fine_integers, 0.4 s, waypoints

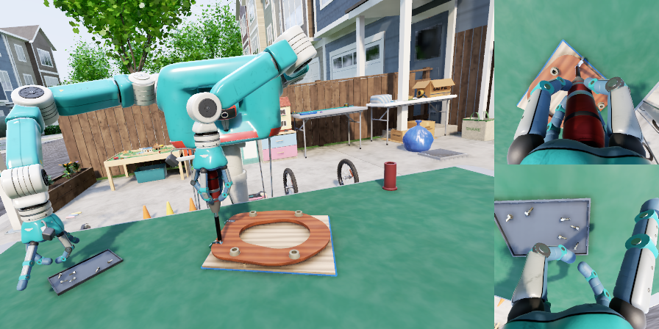R 442 -470 43, 0 0 -100, -8 -100 0, 9, tips 0 -11 111, 96 0 108, 0 12 111, -92 0 112. L 447 -61 155, 0 -4 -100, -42 -91 4, 28, tips 0 24 122, 18 0 122, 0 -18 123, -24 0 122. Base. Camera 1055 -23 382, -96 8 -25, 12 99 -12
44237,-47049,4341,-31375,1184,-63,950,0,-1121,11093,9638,0,10845,0,1169,11129,-9175,0,11242,44710,-6098,15549,30293,-6601,76,2787,0,2369,12213,1755,0,12230,0,-1757,12261,-2387,0,12181,0,0,0

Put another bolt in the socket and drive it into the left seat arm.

44226,-47048,4344,-31374,1184,-67,969,0,-1114,11092,9599,0,10819,0,1161,11058,-9547,0,10891,44665,-6116,15289,30292,-6601,72,1359,100,-614,10319,-1944,200,9330,400,1839,9462,1626,200,8973,25,0,0
